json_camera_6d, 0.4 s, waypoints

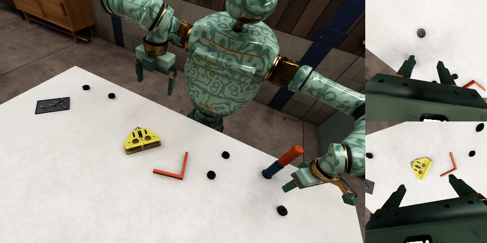R -95 -127 579, -14 64 75, 88 42 -20, 110. L 392 230 595, -14 64 76, -97 8 -24, 58. Base. Camera 711, 14 -64 -75
{"right": {"position": [-0.095, -0.127, 0.579], "rotation": [0.447, -0.639, 0.626, 0.884, 0.423, -0.200], "gripper": 0.110}, "left": {"position": [0.392, 0.230, 0.595], "rotation": [0.216, 0.764, -0.608, -0.967, 0.080, -0.243], "gripper": 0.058}, "base": [0.000, 0.000, 0.000]}

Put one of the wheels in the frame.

{"right": {"position": [-0.095, -0.127, 0.579], "rotation": [0.447, -0.639, 0.626, 0.884, 0.423, -0.200], "gripper": 0.110}, "left": {"position": [0.419, 0.344, 0.670], "rotation": [0.419, 0.729, -0.542, -0.898, 0.242, -0.368], "gripper": 0.058}, "base": [0.000, 0.000, 0.000]}
